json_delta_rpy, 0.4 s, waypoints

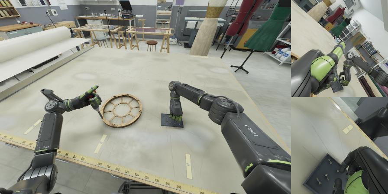R 469 -206 786, -7 -1 -100, -100 -3 7, 4, tips 18 33 107, 18 61 108, 6 44 74, -10 40 66, -22 39 59. L 434 230 997, -37 -93 -1, -93 37 -4, 0, tips 65 -95 79, 22 -35 68, 5 -33 69, -11 -33 69, -29 -46 76. Base. Head 0 45. Camera 105 1 1363, 70 0 -71, 0 -100 0

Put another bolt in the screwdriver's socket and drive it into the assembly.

{"right": {"position": {"x": 0.1, "y": -0.2, "z": -0.2}, "rotation": {"roll": 0.0, "pitch": -0.2, "yaw": -0.3}, "index": {"index_x": -0.1, "index_y": -0.2, "index_z": -0.1}, "middle": {"middle_x": -0.1, "middle_y": 0.2, "middle_z": 0.3}, "ring": {"ring_x": -0.1, "ring_y": 0.9, "ring_z": -0.8}, "little": {"little_x": 1.0, "little_y": -0.1, "little_z": -0.3}}, "left": {"position": {"x": 0.3, "y": 0.0, "z": -7.1}, "rotation": {"roll": 0.3, "pitch": 0.1, "yaw": 0.0}, "thumb": {"thumb_x": -0.8, "thumb_y": -0.7, "thumb_z": -0.2}, "index": {"index_x": -0.1, "index_y": -3.0, "index_z": -4.6}, "middle": {"middle_x": -0.2, "middle_y": -3.9, "middle_z": -4.8}, "ring": {"ring_x": -0.2, "ring_y": -3.0, "ring_z": -4.0}, "little": {"little_x": -0.1, "little_y": -0.5, "little_z": -1.4}}, "base": {"forward": -0.6, "left": 0.4, "turn_left": 0.0}, "head": {"pan": 0.3, "tilt": 0.0}}
